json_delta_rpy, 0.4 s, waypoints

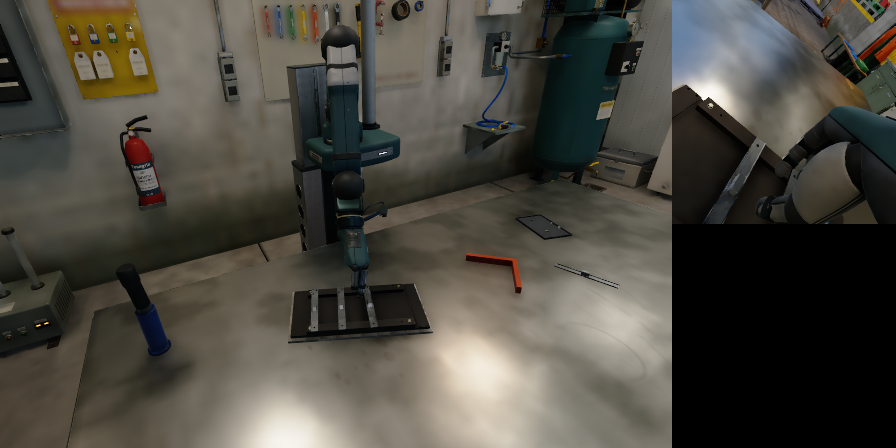R 614 -236 77, 2 -1 -100, 91 -41 2, 14, tips 15 27 125, 15 67 126, 6 44 74. Base. Camera 1212 -543 600, -81 35 -47, 42 91 -5

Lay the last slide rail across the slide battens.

{"arm": {"position": {"x": 82.6, "y": 111.7, "z": -6.7}, "rotation": {"roll": 1.3, "pitch": -0.5, "yaw": 10.5}, "grip": 0.20, "thumb": {"thumb_x": 0.0, "thumb_y": -4.0, "thumb_z": 0.0}, "index": {"index_x": 0.0, "index_y": 4.0, "index_z": 0.0}, "middle": {"middle_x": 0.0, "middle_y": 0.0, "middle_z": 0.2}}}
